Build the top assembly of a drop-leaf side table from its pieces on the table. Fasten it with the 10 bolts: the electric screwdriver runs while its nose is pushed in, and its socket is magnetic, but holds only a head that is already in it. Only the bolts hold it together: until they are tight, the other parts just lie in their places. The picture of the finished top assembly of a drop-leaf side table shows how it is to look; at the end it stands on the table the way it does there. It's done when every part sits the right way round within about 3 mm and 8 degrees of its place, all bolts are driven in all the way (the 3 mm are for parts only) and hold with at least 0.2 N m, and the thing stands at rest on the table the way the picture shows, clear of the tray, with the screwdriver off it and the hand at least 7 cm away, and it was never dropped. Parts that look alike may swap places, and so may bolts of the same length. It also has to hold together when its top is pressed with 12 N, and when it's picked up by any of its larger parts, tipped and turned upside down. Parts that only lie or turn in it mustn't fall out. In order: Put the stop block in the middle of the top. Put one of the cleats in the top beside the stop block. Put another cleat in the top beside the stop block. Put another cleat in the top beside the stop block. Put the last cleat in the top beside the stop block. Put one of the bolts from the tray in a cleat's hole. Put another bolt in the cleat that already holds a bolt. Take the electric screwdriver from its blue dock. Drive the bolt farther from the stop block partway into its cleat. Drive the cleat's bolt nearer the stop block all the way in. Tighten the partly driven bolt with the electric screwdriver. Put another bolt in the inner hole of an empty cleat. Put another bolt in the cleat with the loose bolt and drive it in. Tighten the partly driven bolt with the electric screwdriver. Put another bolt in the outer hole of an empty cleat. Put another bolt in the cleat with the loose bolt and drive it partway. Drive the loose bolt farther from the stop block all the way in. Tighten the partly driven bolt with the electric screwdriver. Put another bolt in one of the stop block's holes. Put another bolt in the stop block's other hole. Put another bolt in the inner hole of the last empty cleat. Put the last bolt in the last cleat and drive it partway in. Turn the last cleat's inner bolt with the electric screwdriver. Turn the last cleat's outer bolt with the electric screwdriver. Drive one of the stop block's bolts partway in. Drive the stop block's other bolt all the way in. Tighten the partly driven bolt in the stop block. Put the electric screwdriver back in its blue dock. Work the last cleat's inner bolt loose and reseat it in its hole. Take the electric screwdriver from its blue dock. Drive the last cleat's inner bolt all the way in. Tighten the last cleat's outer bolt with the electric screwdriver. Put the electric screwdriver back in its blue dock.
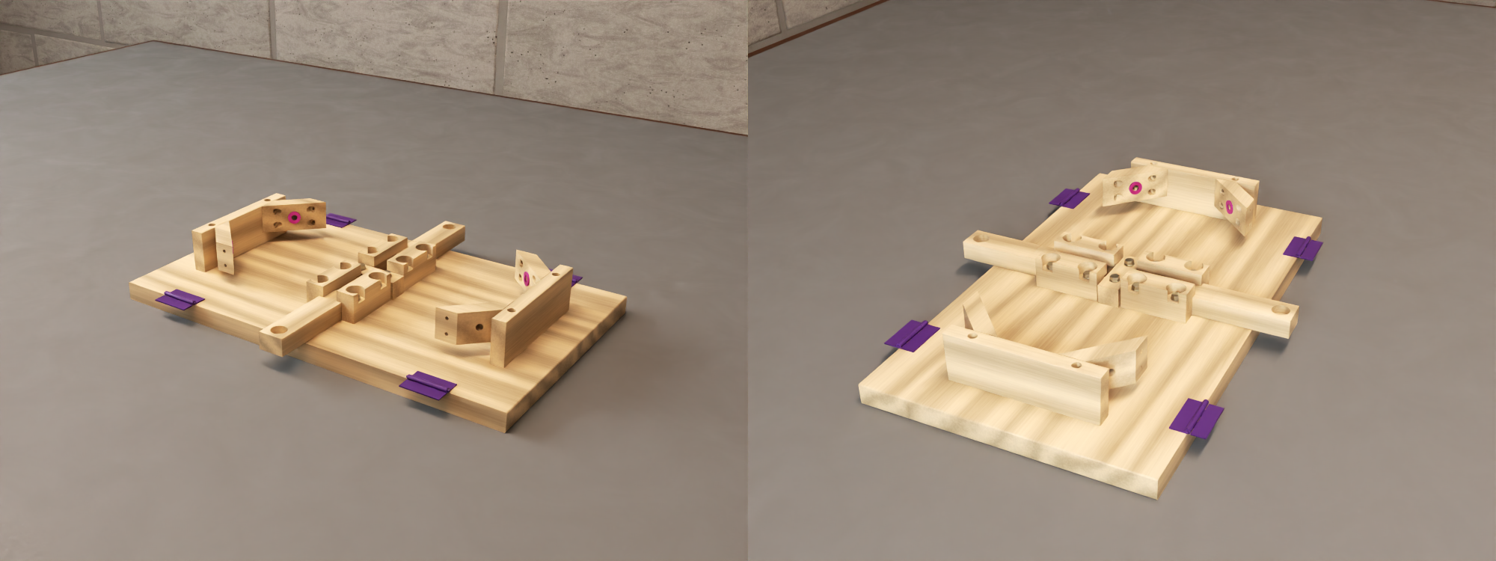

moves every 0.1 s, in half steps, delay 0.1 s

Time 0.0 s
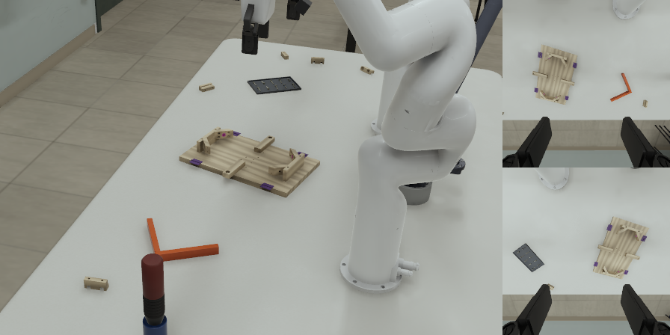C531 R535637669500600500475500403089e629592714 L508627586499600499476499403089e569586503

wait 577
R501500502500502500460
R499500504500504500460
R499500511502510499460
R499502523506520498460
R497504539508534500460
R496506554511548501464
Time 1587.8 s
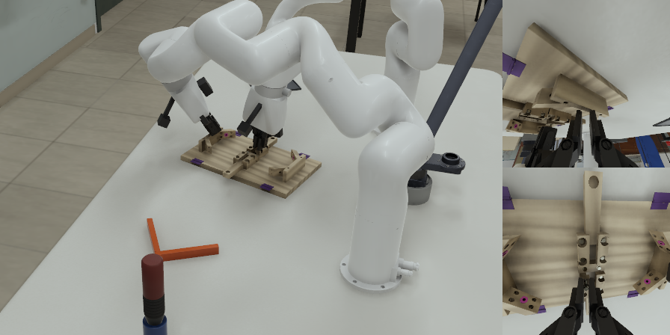C531 R514710632490598515417483554006e587587674 L484708648552584514478497597011e520620566

hold
hold
hold
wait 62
R499498498500500500500
R497500497502500499500
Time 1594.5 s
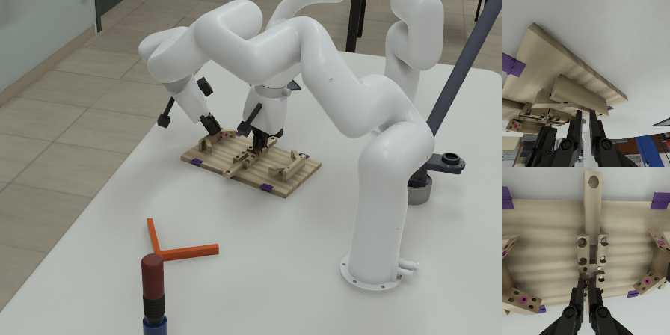C531 R514710632490598515417483554006e587587674 L484708648552584514478497597011e520620566

R497500497504500499500
R499502496504500499500
R499502496503500497500
R499502496503500497500
R499502496503500497500
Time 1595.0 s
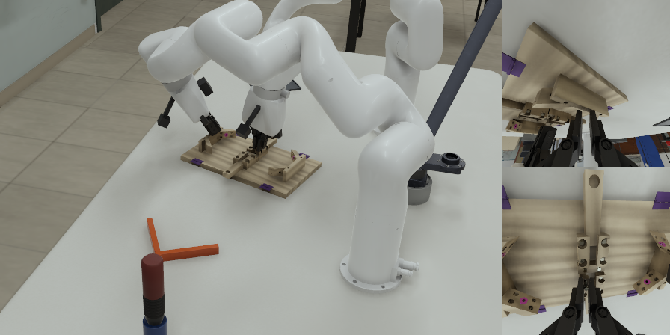C531 R514710632493598519417483553006e585588673 L484708648552584514478497597011e520620566

hold
R497502497504500499500
R497502497504500499500
hold
hold
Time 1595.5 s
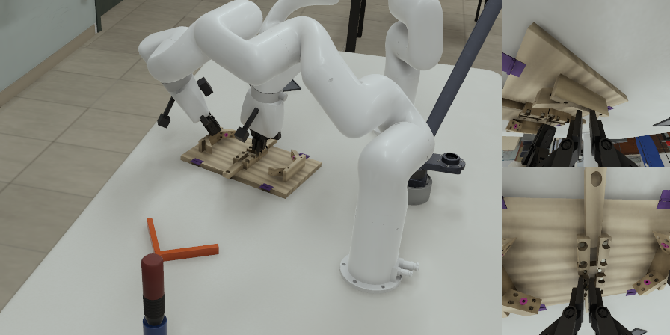C531 R513711632494597522417483553006e583589672 L484708648552584514478497597011e520620566

hold
hold
hold
R499500496498500501514
R499500496498500501508
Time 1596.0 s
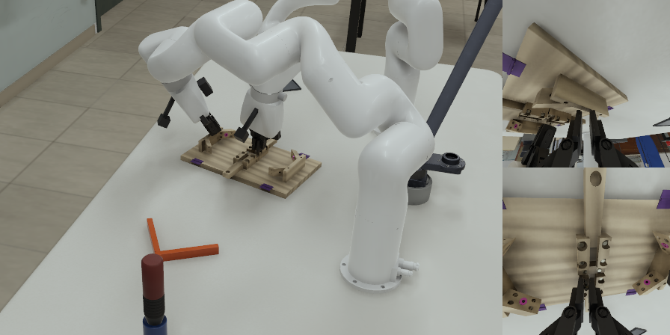C531 R513711632494597522417483553006e583589672 L484708648552584514478497597011e520620566

hold
R499500498
hold
hold
hold
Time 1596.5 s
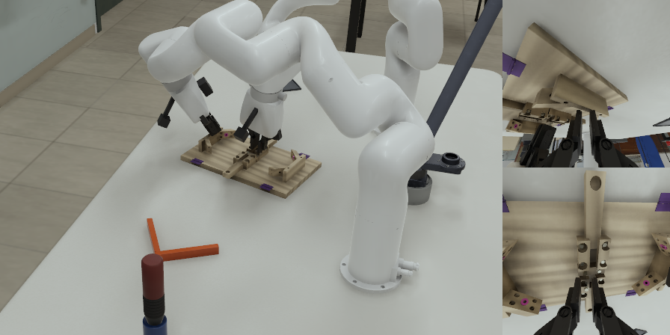C531 R513710631494597522417483553014e584589672 L484708648552584514478497597011e520620566

hold
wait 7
L508534491
L506530492
R500498500496500501500 L505522494
R503494501490500501500 L503516495
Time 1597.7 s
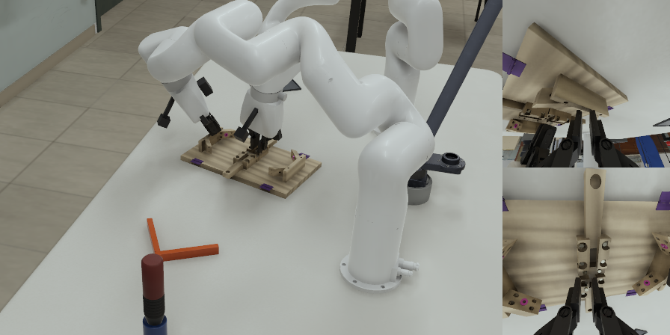C531 R513710631494598520417484553014e584589672 L484708648553584514478498597011e519621566

R503490503484500503500 L501510497
R503490503482500503500 L501504497
R504490505482498503500 L500498500
R501492504486500502500 L500492500
R499494504490500501500 L501488502
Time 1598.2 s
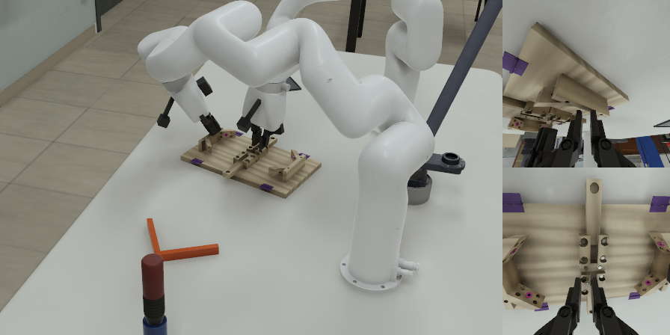C531 R514708632491599507417489555014e590586675 L484708648553584513478499598011e519621566

hold
hold
hold
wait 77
R500502500
R500506500
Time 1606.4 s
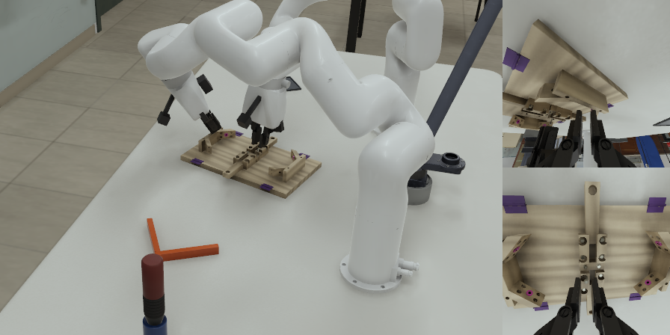C531 R514708633491599505417490555014e590586676 L484707648553584513478499598011e520621566

R500510500
R498512501
R497512499
R497512499
R497512499
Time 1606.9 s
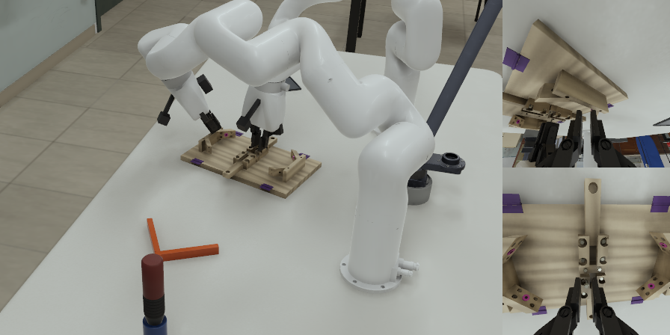C531 R514710632491599505417490555014e588587675 L484707648553584513478499598011e520621566

R498510501
R497506499
hold
hold
hold
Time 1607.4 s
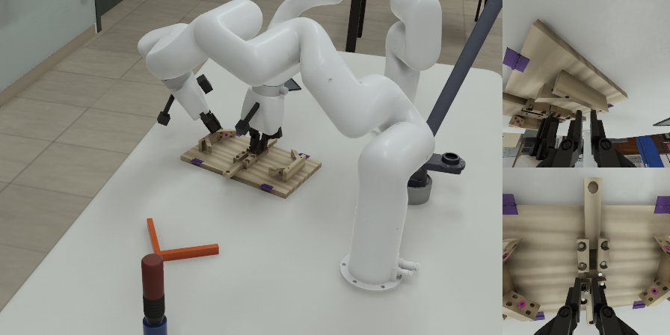C531 R513712632491599505417490555014e587587675 L484707648553584513478499598011e520621566

R500502500500500500486
hold
hold
hold
hold
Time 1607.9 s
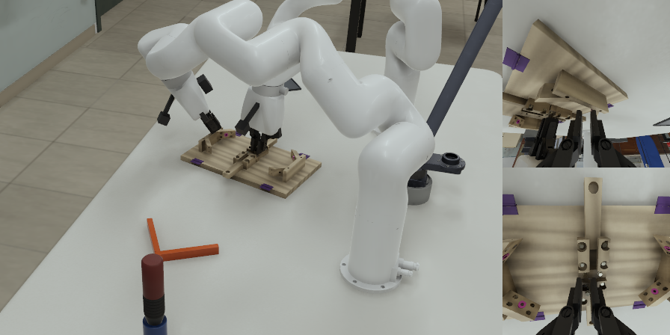C531 R513712632491599505417490555006e587587675 L484707648553584513478499598011e520621566

hold
hold
hold
hold
hold
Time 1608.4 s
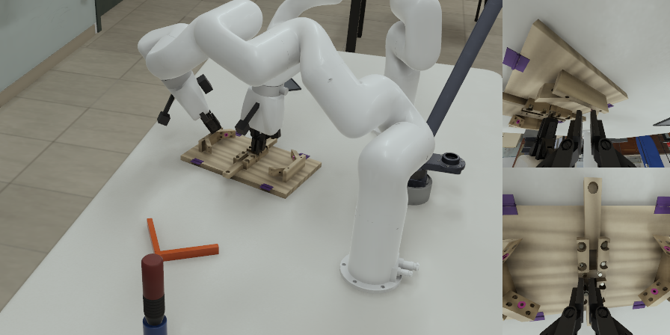C531 R513712632491599505417490555006e587587675 L484707648553584513478499598011e520621566

hold
hold
hold
hold
R501500502498500501500
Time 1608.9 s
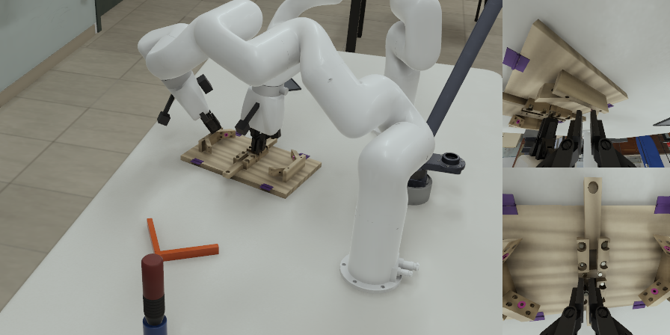C531 R513712632491599505417490555006e587587675 L484707648553584513478499598011e520621566

R501498502496500501500
R500498500497500503500
R500498500497500503500
R500496500495500504500
R501496502495500504500
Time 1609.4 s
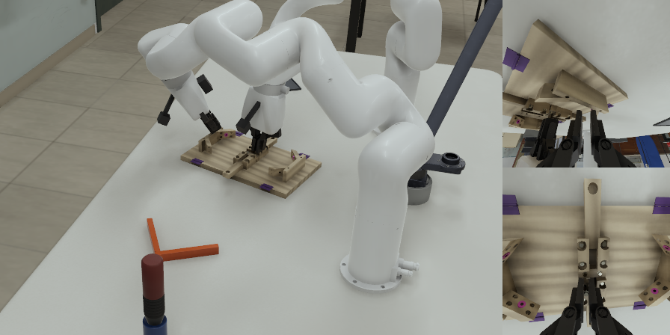C531 R513712632489599503417490555006e588587675 L484707648553584513478499598011e520621566

R501498502495500504500
R501498502
R501498502494500502500
R501498502494500502500
R501498504497500503500
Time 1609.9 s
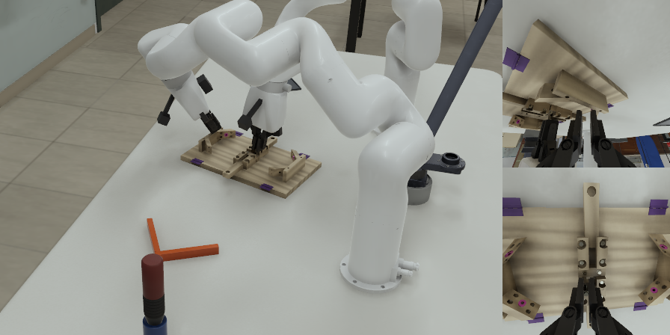C531 R513711633487599498417490556006e590586676 L484707648553584513478499598011e520621566

hold
hold
hold
hold
hold
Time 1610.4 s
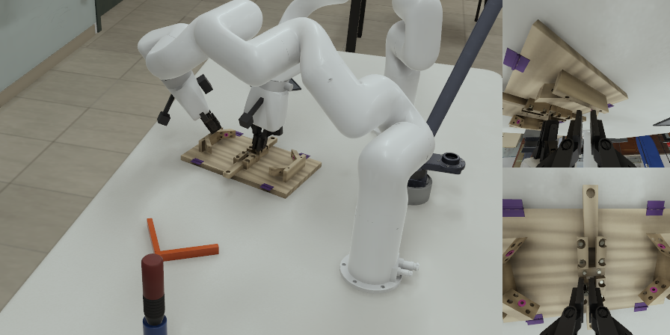C531 R514711633485599497418490556006e590586676 L484707648553584513478499598011e520621566

hold
hold
hold
hold
hold
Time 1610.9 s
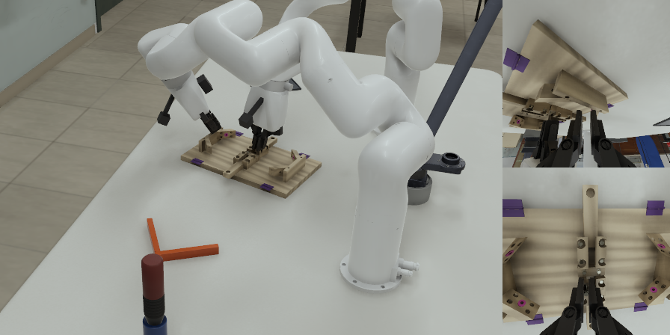C531 R514711633485599497418490556006e590586676 L484707648553584513478499598011e520621566

hold
R500500500498500501500
R500498500496500501500
R500498500495500504500
R500498500493500504500
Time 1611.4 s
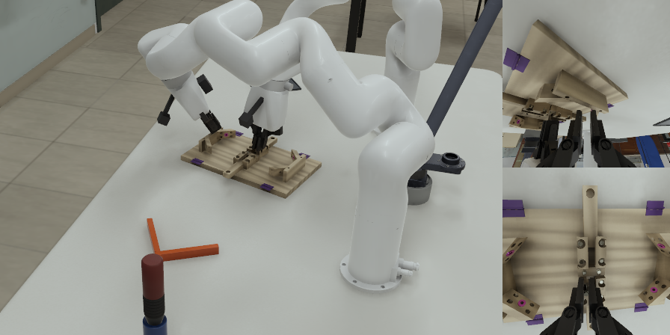C531 R514711633485599495418490556006e591586677 L484707648553584513478499598011e520621566

R500498500493500504500
R500496500494500506500
hold
hold
hold
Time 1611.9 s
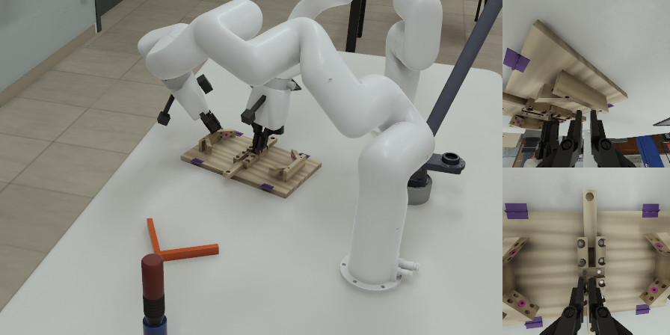C531 R514711633482598491418490556006e592585677 L484707648553584513478499598011e520621566

hold
hold
hold
hold
hold
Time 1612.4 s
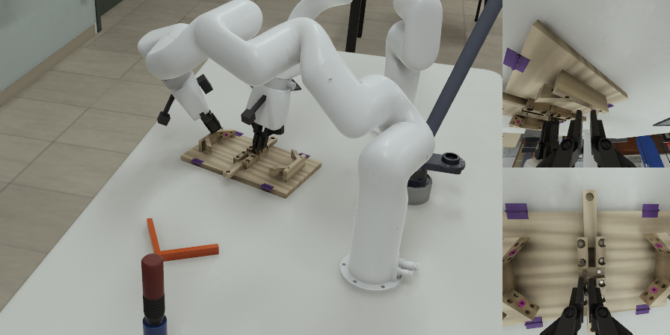C531 R514711633482598491418490556006e592585677 L484707648553584513478499598011e520621566

hold
hold
hold
hold
hold
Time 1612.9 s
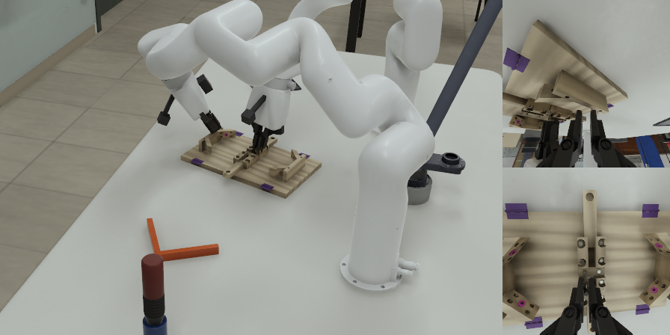C531 R514711633482598491418490556006e592585677 L484707648553584513478499598011e520621566

hold
R500498500
hold
hold
hold
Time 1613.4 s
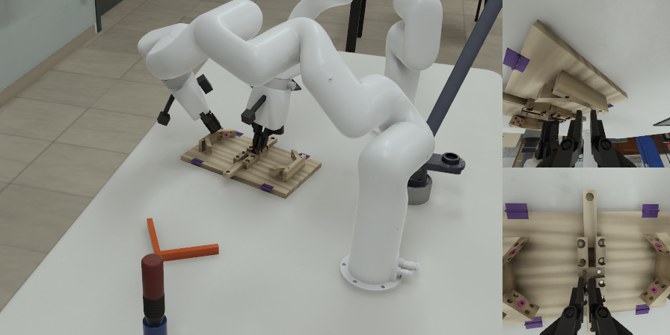C531 R514711633481598491418490556006e592585677 L484707648553584513478499598011e520621566

hold
hold
hold
hold
hold
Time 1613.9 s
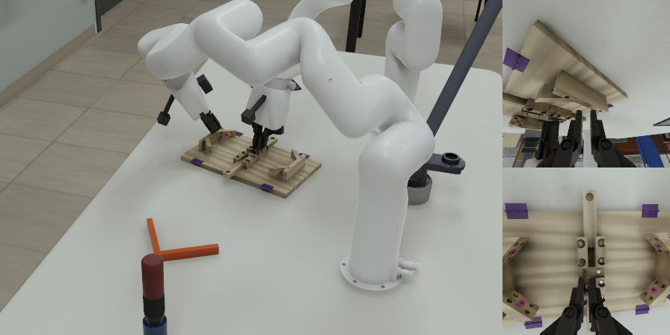C531 R514711633481598491418490556006e592585677 L484707648553584513478499598011e520621566

hold
hold
hold
hold
hold
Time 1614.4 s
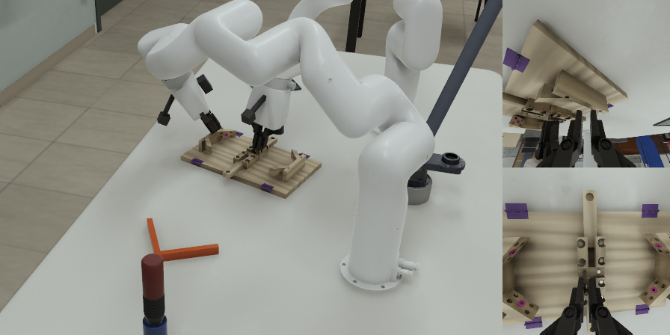C531 R514711633481598491418490556006e592585677 L484707648553584513478499598011e520621566

hold
hold
hold
hold
hold
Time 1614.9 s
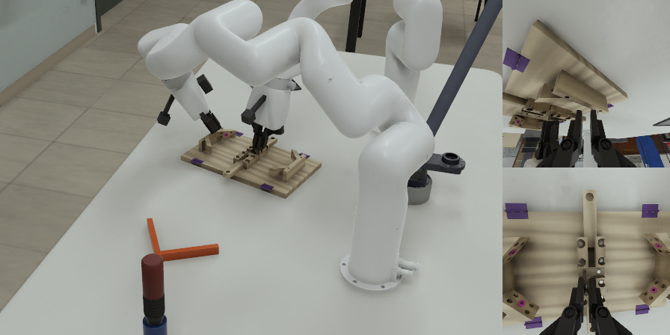C531 R514711633481598491418490556006e592585677 L484707648553584513478499598011e520621566

hold
hold
hold
hold
hold
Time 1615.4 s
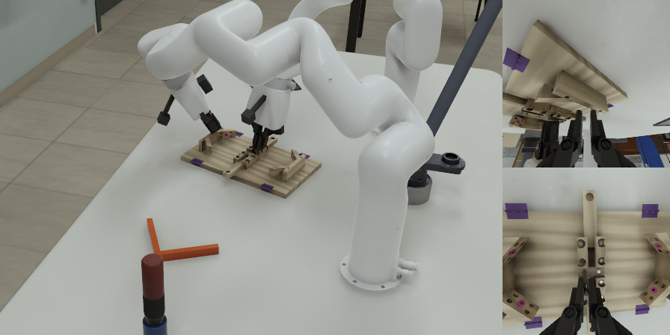C531 R514711633481598491418490556006e592585677 L484707648553584513478499598011e520621566

hold
hold
hold
hold
R500498500498500501500
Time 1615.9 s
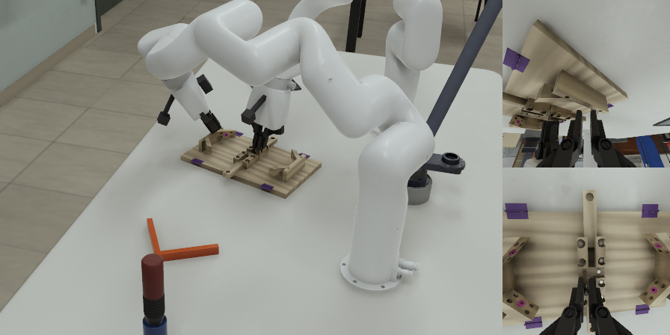C531 R514711633481598491418490556006e592585677 L484707648553584513478499598011e520621566

R500498500496500501500
R502498499495500504500
R501498502493500504500
R501498502493500504500
R501498502493500504500
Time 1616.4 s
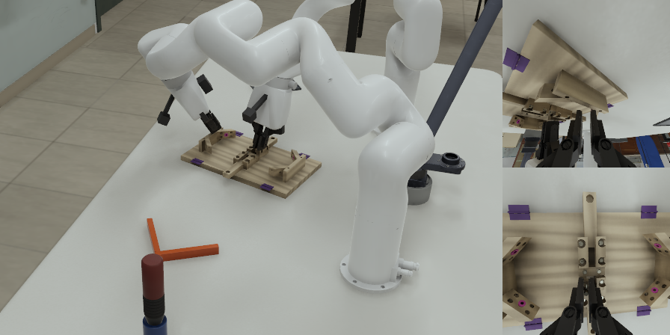C531 R514711633479597486418491557006e593585677 L484707648553584513478499598011e520621566

R500498500495500504500
hold
hold
hold
hold
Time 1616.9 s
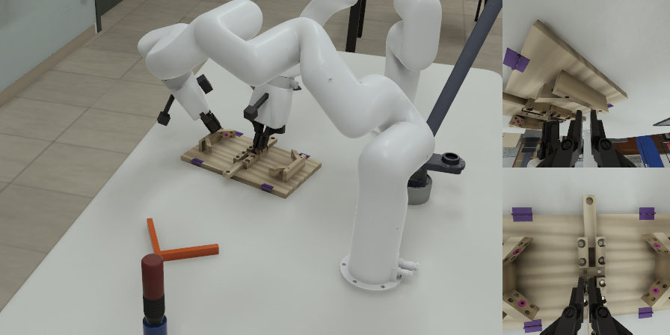C531 R514711633478596484418491557006e593585677 L484707648553584513478499598011e520621566

hold
hold
hold
hold
hold
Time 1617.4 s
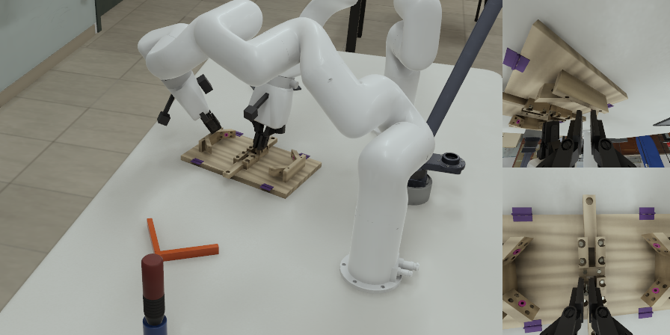C531 R514711633478596484418491557006e593585677 L484707648553584513478499598011e520621566

hold
hold
hold
hold
hold
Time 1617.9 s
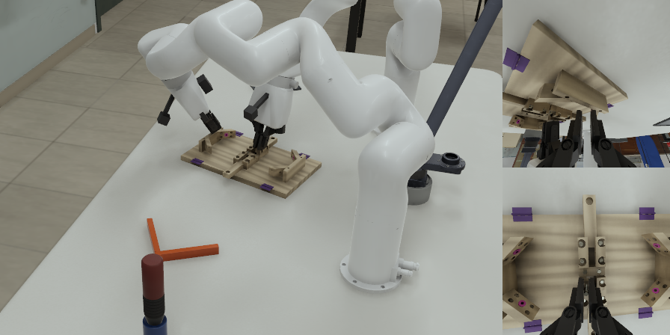C531 R514711633478596484418491557006e593585677 L484707648553584513478499598011e520621566

hold
hold
hold
hold
hold
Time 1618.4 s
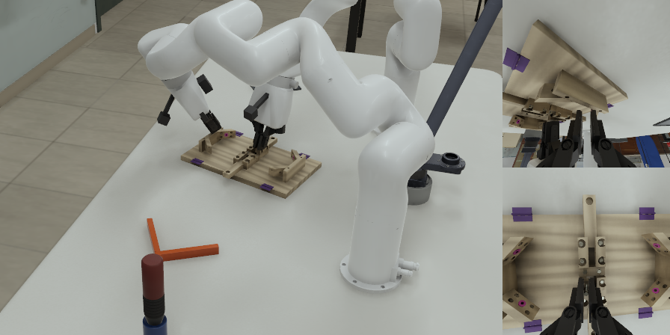C531 R514711633478596484418491557006e593585677 L484707648553584513478499598011e520621566

hold
hold
hold
hold
hold
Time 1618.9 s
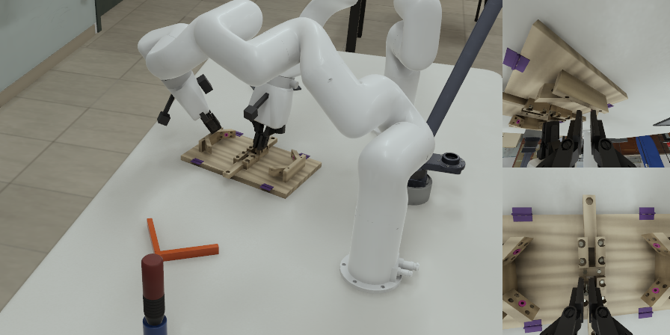C531 R514711633478596484418491557006e593585677 L484707648553584513478499598011e520621566

hold
hold
hold
hold
hold
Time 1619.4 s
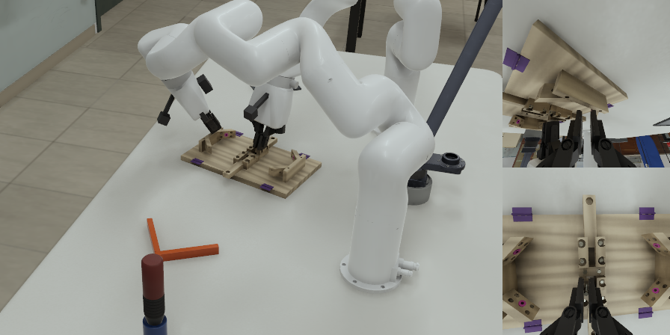C531 R514711633478596484418491557006e593585677 L484707648553584513478499598011e520621566

hold
hold
hold
hold
hold
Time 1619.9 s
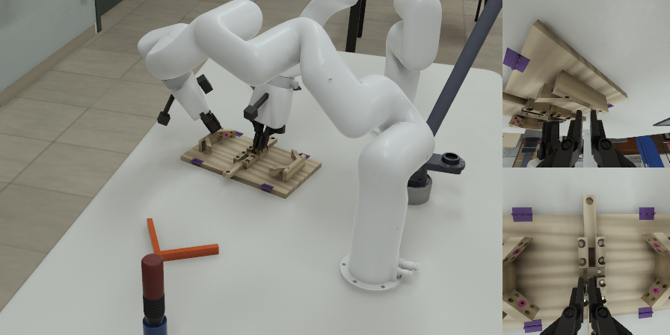C531 R514711633478596484418491557006e593585677 L484707648553584513478499598011e520621566

hold
hold
hold
R500500500497500503500
R500500500493500504500
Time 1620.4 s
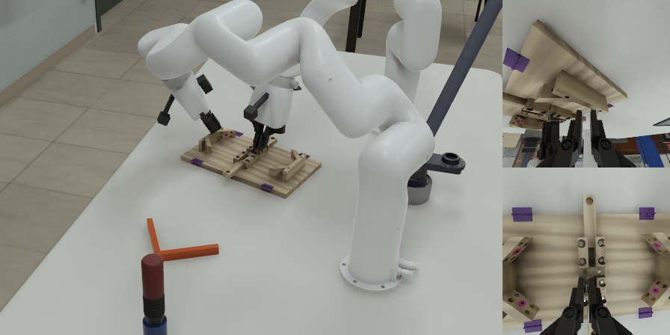C531 R514711633477596483418491557006e594585677 L484707648553584513478499598011e520621566

R500500500493500504500
R500500500494500506500
R500498500494500506500
hold
R500500500497500503500
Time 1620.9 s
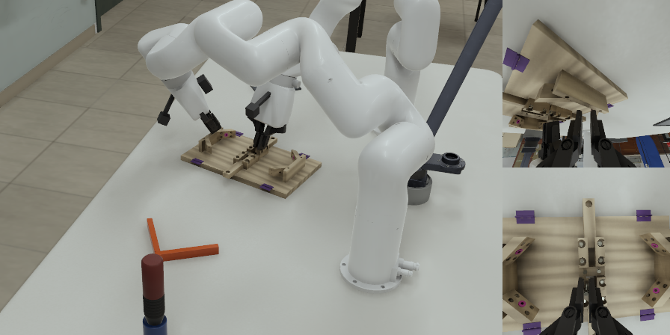C531 R514711634474594478419491558006e594585677 L484707648553584513478499598011e520621566

hold
hold
hold
hold
hold
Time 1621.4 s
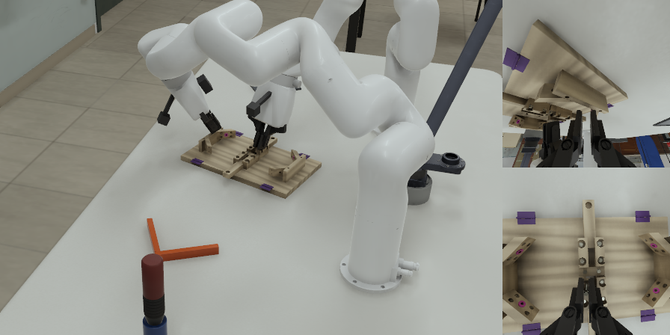C531 R514711634474594478419491558006e594585677 L484707648553584513478499598011e520621566

hold
hold
hold
hold
hold
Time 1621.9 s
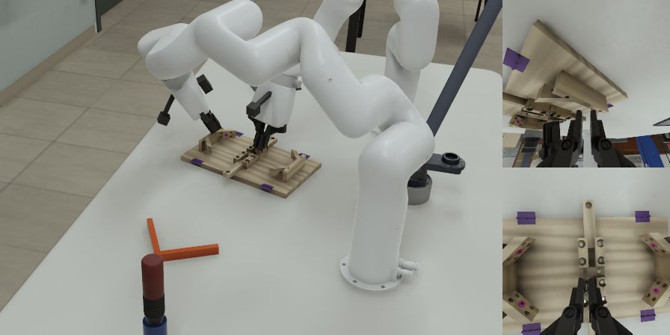C531 R514711634474594478419491558006e594585677 L484707648553584513478499598011e520621566

hold
hold
hold
hold
hold
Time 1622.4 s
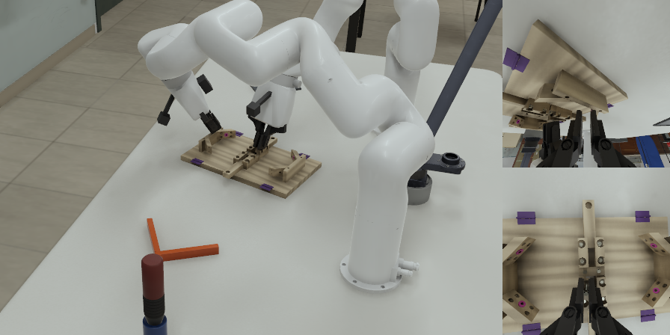C531 R514711634474594477419491558006e594585677 L484707648553584513478499598011e520621566

hold
hold
hold
hold
hold
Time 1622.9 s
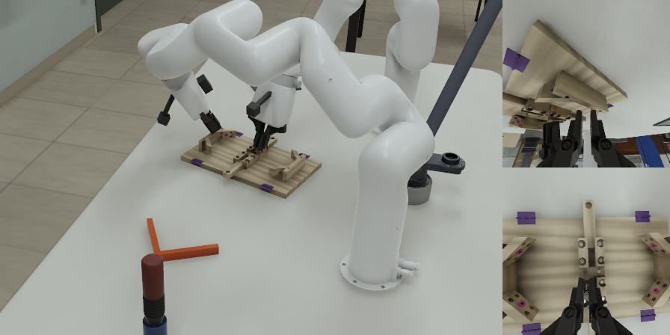C531 R514711634474594477419491558006e594585677 L484707648553584513478499598011e520621566

hold
hold
hold
hold
hold
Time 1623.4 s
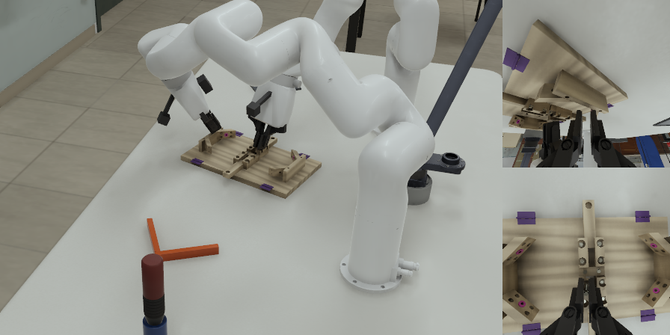C531 R514711634474594477419491558006e594585677 L484707648553584513478499598011e520621566

hold
hold
hold
hold
hold
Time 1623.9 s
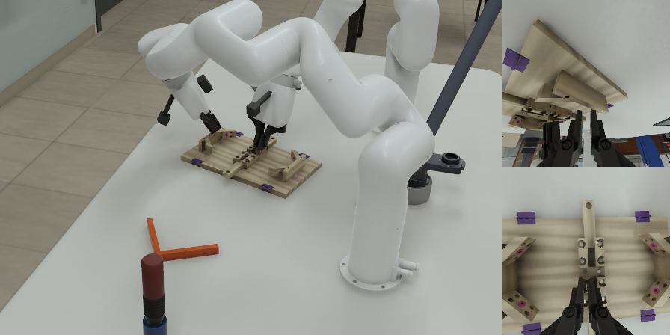C531 R514711634474594477419491558006e594585677 L484707648553584513478499598011e520621566

hold
hold
hold
hold
hold
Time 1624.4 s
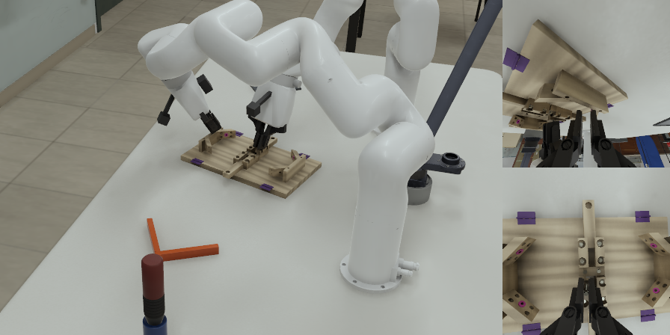C531 R514711634474594477419491558006e594585677 L484707648553584513478499598011e520621566

R498500501496500501500
R498500501495500504500
R498500501495500504500
R498500501495500506500
R498498501494500506500
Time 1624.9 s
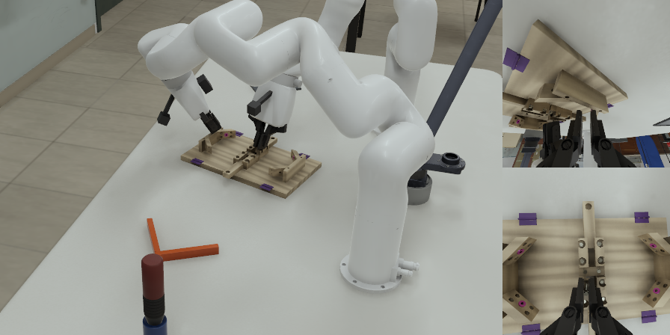C531 R515711634472592474419492558006e594585677 L484707648553584513478499598011e520621566

R498498501494500506500
hold
hold
hold
hold
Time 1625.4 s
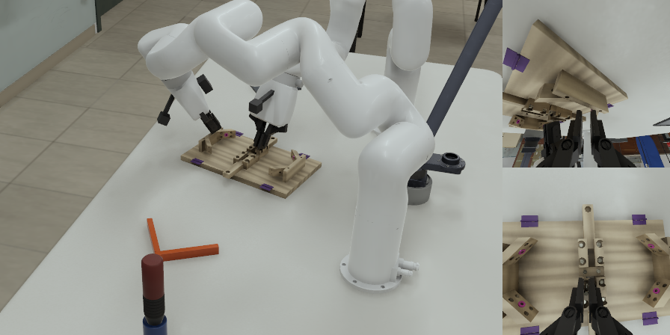C531 R515710634470591472419491558006e593585677 L484707648553584513478499598011e520621566

hold
hold
hold
hold
hold
